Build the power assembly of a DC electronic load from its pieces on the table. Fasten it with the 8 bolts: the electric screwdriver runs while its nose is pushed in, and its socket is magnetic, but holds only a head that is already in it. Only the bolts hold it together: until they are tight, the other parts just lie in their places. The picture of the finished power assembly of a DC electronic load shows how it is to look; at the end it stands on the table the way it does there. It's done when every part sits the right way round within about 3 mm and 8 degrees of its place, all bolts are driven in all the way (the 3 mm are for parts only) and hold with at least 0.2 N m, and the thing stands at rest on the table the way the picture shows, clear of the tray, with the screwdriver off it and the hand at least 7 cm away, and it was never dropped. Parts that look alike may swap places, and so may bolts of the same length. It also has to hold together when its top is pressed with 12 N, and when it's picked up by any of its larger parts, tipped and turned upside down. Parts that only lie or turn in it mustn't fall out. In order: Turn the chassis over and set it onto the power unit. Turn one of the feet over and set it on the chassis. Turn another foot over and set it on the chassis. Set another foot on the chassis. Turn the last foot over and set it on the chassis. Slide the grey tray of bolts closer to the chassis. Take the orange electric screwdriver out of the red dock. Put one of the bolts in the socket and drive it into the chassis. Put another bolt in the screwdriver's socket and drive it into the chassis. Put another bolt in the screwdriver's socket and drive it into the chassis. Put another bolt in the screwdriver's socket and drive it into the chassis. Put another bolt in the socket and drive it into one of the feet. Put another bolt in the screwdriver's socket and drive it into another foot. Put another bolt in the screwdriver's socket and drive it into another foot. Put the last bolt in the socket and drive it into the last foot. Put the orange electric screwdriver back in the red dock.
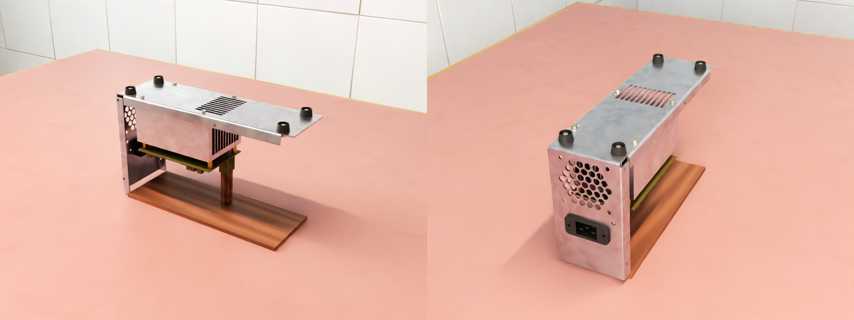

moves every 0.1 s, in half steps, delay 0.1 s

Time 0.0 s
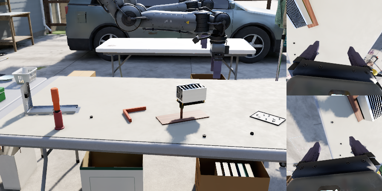C520 R572587539500600500514500599094e483526526 L581578646501600500514499599094e491532642

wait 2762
B500499502
B501497508
B502493517
B503489527
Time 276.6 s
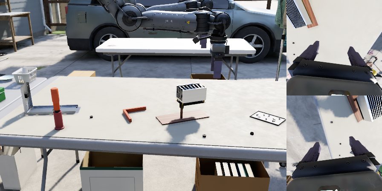C520 R574587541500600500512500599094e485526526 L580578648501600501512499599094e489532642

B504486536
B505483544
B506479551
B507476558
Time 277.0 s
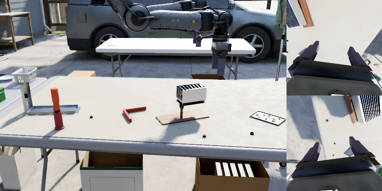C520 R578587551500600500501500600094e490526526 L572578658501600501501499600094e484532642

B508475563
B509473568
B510471573
B510470577
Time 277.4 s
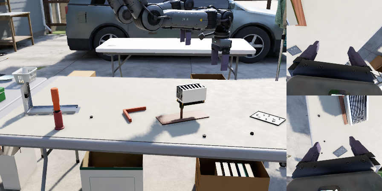C520 R584587569500600500481500598094e502526526 L557578673501600501480499598094e474532640

B510469579
B510469579
B511469579
B511469578
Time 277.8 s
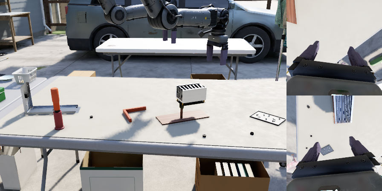C520 R585587592500600500457500590094e516526531 L534578686501600501457500590094e462532634

B510470576
B509472573
B508473568
B508475563
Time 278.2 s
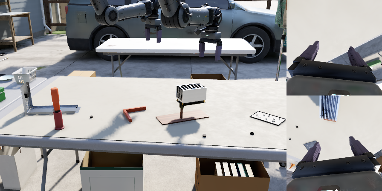C520 R582587614500600500438500578094e529526539 L510578693501600501437500578094e452532626

B507477557
B506480551
B505483543
B504486535
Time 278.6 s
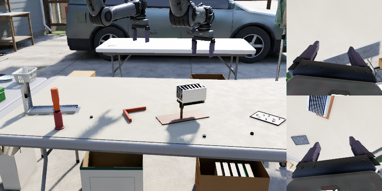C520 R576587629500600500425500566094e537526546 L491578695500600501425500566094e445532618

B503490526
B502493517
B501497508
hold
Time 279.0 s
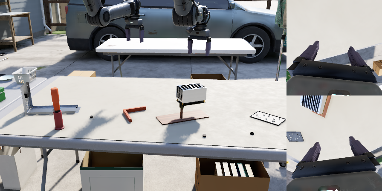C520 R573587635500600500421500561094e541526551 L484578695500600501420500561094e443532614

hold
hold
hold
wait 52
L499500504502502501500
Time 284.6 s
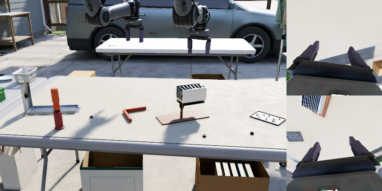C520 R573587635500600500421500561094e540526551 L484578695500600501421499561094e443532614

L500498508505508503500
L500498515509514504500
L499496518513520505500
L500496523518526509500
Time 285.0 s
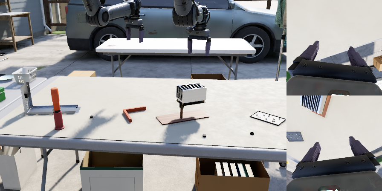C520 R573587635500600500421500561094e540526551 L484578697498600507426494567094e441532615

L501496527521534514500
L501496529523540516500
L503498530522546518500
L503502528524552521500e465496516
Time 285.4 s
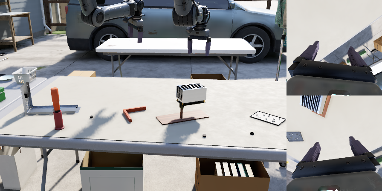C520 R573587635500600500421500561094e540526551 L484577703491597524448475582094e435532618

L506504526527556523500
L506510518525562529500e455494515
L505518514524568533500
L505528505523570537500e446488517
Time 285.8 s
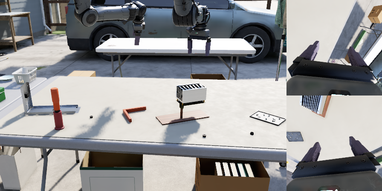C520 R573587635500600500421500561094e540526551 L486578708488588547496452588094e426530622

L499538496521574540500
L492548482518576544500e440484516
L483558471515578547500e439482511
L472572458512580551500
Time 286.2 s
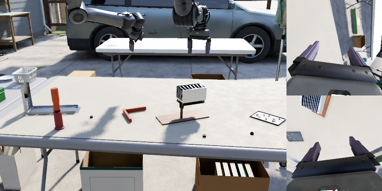C520 R573587635500600500421500561094e540526551 L485588706494576565558450564094e414527626

L456580447507582551500e433472512
L439588439503582552500
L423594424501580552500
L402594417497578551500
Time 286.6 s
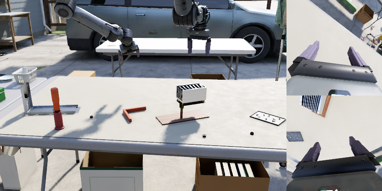C520 R573587635500600500421500561094e540526551 L471609690509573568599486502094e396519629

L383590408493576550500
L366584401491572549500
L351574395488570546500
L341562395483566541500
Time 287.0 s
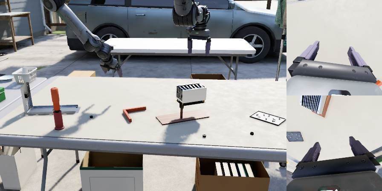C520 R573587635500600500421500561094e540526551 L446626671515580558587517454094e386512629

L335548395482560539500e450452503
L333532395480556536500
L338518398479550532500e459452500
L342506399478544527500
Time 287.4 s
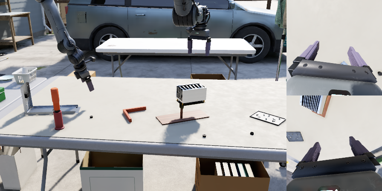C520 R573587635500600500421500561094e540526551 L409635647513591539550528418094e374502629

L354494409479540524500e469458500
L365486415480536520500
L383480426481530518500
L399478435484524514500
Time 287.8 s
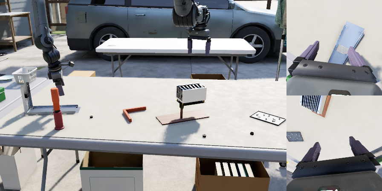C520 R573587635500600500421500561094e540526551 L378633627506597522519521404094e366493629

L419480446487518511500e488476499
L436482459490514508500
L459486473493510504500
L475492483495504505500
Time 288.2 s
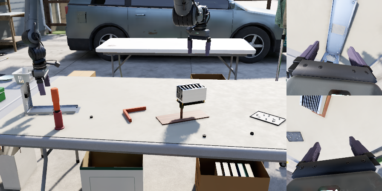C520 R573587635500600500421500561094e540526551 L361629616501599512504512401094e363487628

hold
L500500500500500500500
hold
L500500500
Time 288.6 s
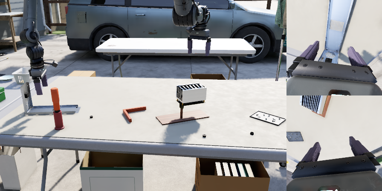C520 R573587635500600500421500561094e540526551 L359628615500599511503511401094e362486628

hold
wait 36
L500502500
L500512500
L499528502
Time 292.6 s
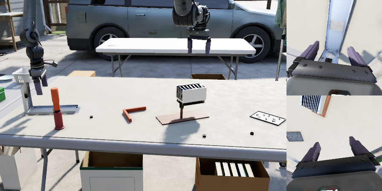C520 R573587635500600500421500561094e540526551 L359628615499599511503511401094e362486628

L499546502
L499560502
L503568505
L504568507
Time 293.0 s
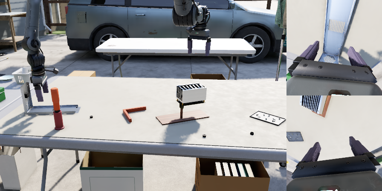C520 R573587635500600500421500561094e540526551 L359640616500599511503511401094e366496626

L503560505
L499544502
L498528499
L499514502
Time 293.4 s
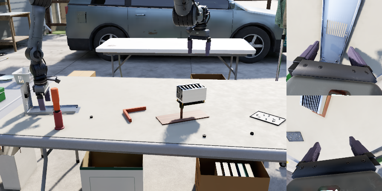C520 R573587635500600500421500561094e540526551 L359652616500599511503511401094e372509620

L499506502
hold
hold
hold
hold
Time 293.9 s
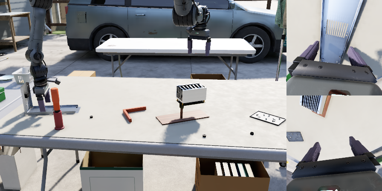C520 R573587635500600500421500561094e540526551 L359653617499599511503511401094e373510620

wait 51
L499500502
L499502504
L499506504
L499508502
L500510500
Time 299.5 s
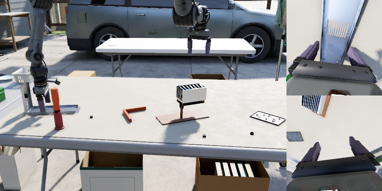C520 R573587635500600500421500561094e540526551 L359654617499599511503511401094e373511619

L501510498
L500510500
L499510502
L499508502
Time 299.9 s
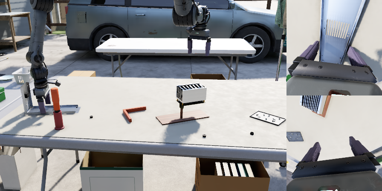C520 R573587635500600500421500561094e540526551 L359656617499599511503511401094e374513618

L499506502
L499504504
L498502506
L499502504498500499500
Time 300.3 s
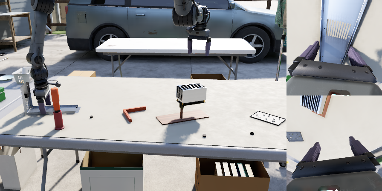C520 R573587635500600500421500561094e540526551 L359657618499599511503511401094e375515617

L501504502494500500500
L501508502490500499500
L499508502490500499500
L498508499490500499500
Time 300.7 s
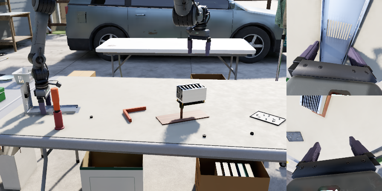C520 R573587635500600500421500561094e540526551 L359658619500600505503505400094e376515617

L500508500492500500500
L501504498494500500500
hold
L500500500498500499500
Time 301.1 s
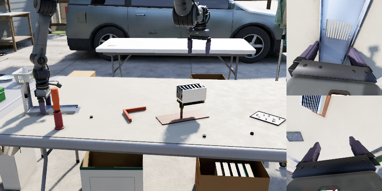C520 R573587635500600500421500561094e540526551 L359659618500600500503500400094e378517617

L500502500498500499460
L500502500500500500460
L501500498500500500460
hold
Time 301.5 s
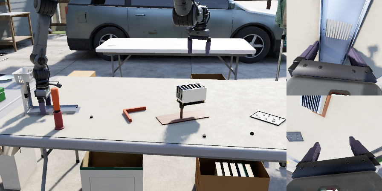C520 R573587635500600500421500561094e540526551 L359660618500600499503499400094e378517617

L500500500500500500490
L500500500500500500490
L500500500500500500490
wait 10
L498500501
hold
hold
hold
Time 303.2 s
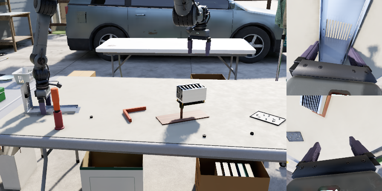C520 R573587635500600500421500561094e540526551 L359660618500600499503499400091e378517617

hold
hold
hold
hold
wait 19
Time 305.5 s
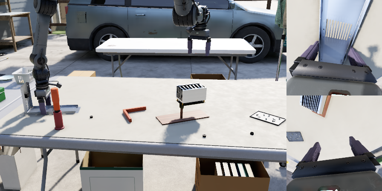C520 R573587635500600500421500561094e540526551 L359660618500600499503499400091e378517617

hold
hold
hold
hold
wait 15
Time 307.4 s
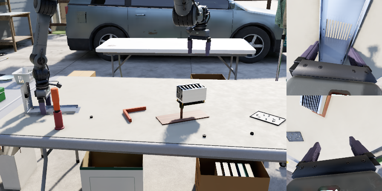C520 R573587635500600500421500561094e540526551 L359660618500600499503499400091e378517617

hold
hold
hold
hold
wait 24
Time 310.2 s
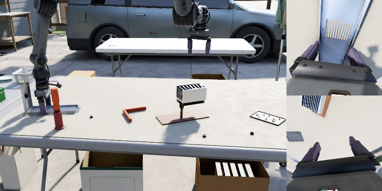C520 R573587635500600500421500561094e540526551 L359660618500600499503499400091e378517617

R498498506501498498500
R500494516503492495500
R498488531507482489500
R497484545510474484500
R491480558514466479500
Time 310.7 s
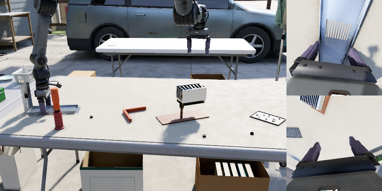C520 R573586638504600503417502555094e541525552 L359660618500600499503499400091e378517617

R484474568517458475500e518488509
R474472576519452474500
R465472580520444472500e523480514
R451476578519438474500e527476515
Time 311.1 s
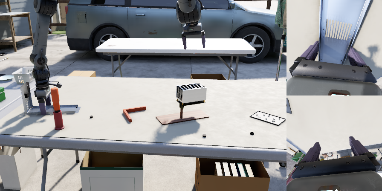C520 R569580653519596519405514528094e544522554 L359660618500600499503499400091e378517617

R443482570517432475500e529476516
R432494557512428476500e529476516
R427510535507428479500e529474514
R429526511500428484500e530472512
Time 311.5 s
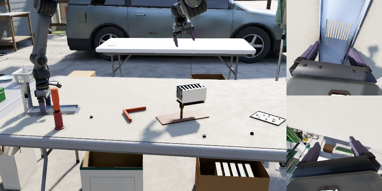C520 R557577669523588541407533481094e551517558 L359660618500600499503499400091e378517617

R438542484493428488500e532470512
R453554459484432492500e530470510
R471562437477440492500e530470510
R492566419472446495500e529470508
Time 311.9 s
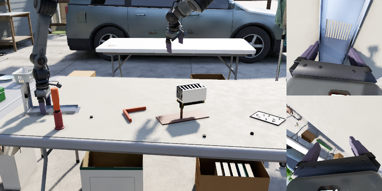C520 R543587665507590544438538431094e559509561 L359660618500600499503499400091e378517617

R512562406468454496500e527470507
R527554402466464497500e525472507
R538544402466472497500e521474506
R544532408468478498500e517476505
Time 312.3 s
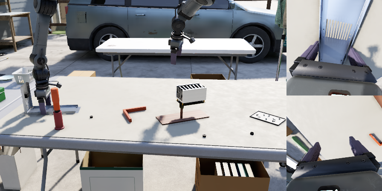C520 R545599647499597526463523410094e563504562 L359660618500600499503499400091e378517617

R541522420472484497500
R535516435478490498500e512484503
R527510451482494499500
R520502472488496499500
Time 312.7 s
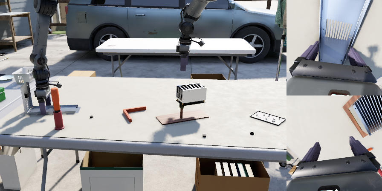C520 R554605629499600505476505403094e567500562 L359660618500600499503499400091e378517617

R505502487
hold
hold
hold
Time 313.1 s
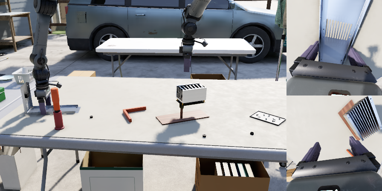C520 R557605625500600500478500403094e568499562 L359660618500600499503499400091e378517617

R500500500
hold
hold
hold
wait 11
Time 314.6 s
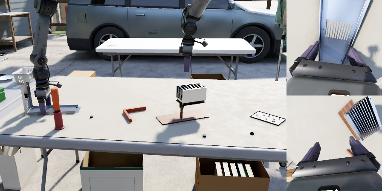C520 R557605625500600500477500403094e568499562 L359660618500600499503499400091e378517617

hold
hold
hold
hold
hold
hold
hold
hold
L500498500
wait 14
L498492501
L498486501
L499474502
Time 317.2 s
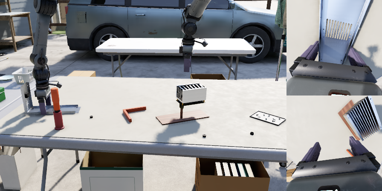C520 R557605625500600500477500403094e568499562 L359659618501600499503499400091e378517617

L501460502
L512452503499500496500e483454535
R498500501 L528450505501500490500
R491496502501500504500 L548452504500500484500
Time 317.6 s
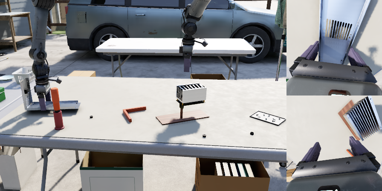C520 R557605625500600500477500403094e567499562 L360652618502600499503499400091e374509623

R481494501503500511500 L565452502500500477500
R467488502507498522500 L577452505501500471500
R454484501508498533500 L585452507500502467500
R442478501510498542500 L585452506500502467500
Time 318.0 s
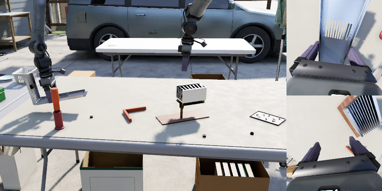C520 R552604626490600502478500402094e570499560 L374642619519598500503499400091e370499628

R431472503510498548500 L583452507500500469500
R428470500512496551500 L583452505500502469500
R427466502512496551500 L585452507500502467500
R428466500511498552500 L585452507500500467500
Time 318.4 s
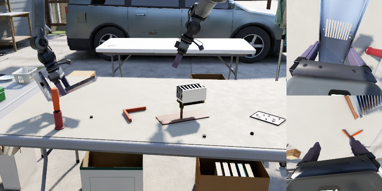C520 R538598626457590509480500402094e574503553 L393632621542591499501499400091e368494629

R429468502511498552500 L583452507502500469500
R430468500511498552500 L581450505502502469500
R427466502511496552500 L583448505500502467500
R432466501510496550500e475520510 L584448503500500467500
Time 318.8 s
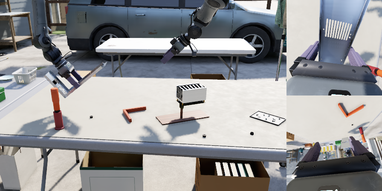C520 R522590626426566515482501402094e572508550 L412621622564577500500500400091e367492630

R432464499510496550500 L582450503500500469500
R437470496507498543500 L584448503500502469500
R438478500505498536500 L584446503500502469500
R446486502504498526500 L581448505500502469500
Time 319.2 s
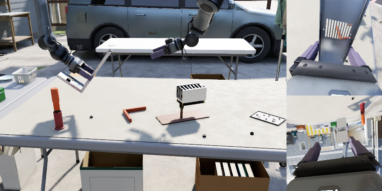C520 R506583626406531516484502401094e563513555 L433609623583556499499500400091e368494630

R458492504504500516500 L579448506500500469500
R471500501502500507500 L579450506498500467500e522526502
R484504500 L580450504498502467500
R492502500 L579450506500502469500
